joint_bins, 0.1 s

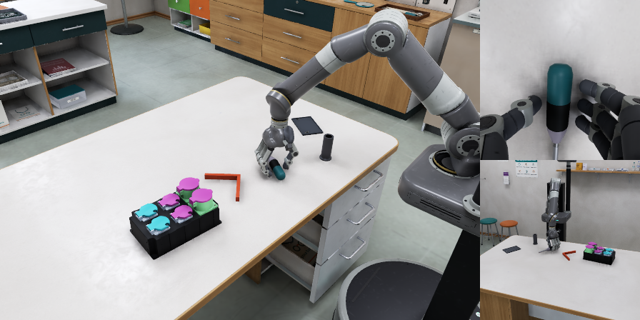R joints -28 40 -12 99 -1 49 -60, 594 185 31, 0 0 -100, 54 84 0, 53, tips 0 -39 176, 30 36 178, 0 37 178, -30 36 178. Torso joints 679. Base. Camera -129 1197 915, 55 -61 -57, -74 -67 1

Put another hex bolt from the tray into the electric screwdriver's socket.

128 127 128 128 128 129 128 91 128 128 128 128 128 128 128 128 128 128 128 128 128 128 128 128
